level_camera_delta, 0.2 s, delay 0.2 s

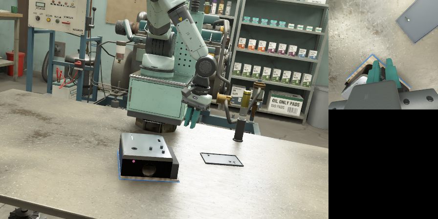R 147 369 1232, -10 99 6, 89 11 -44, 14. Camera 501, 4 26 97, 99 -14 0

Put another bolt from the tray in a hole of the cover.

R553527523525449489500
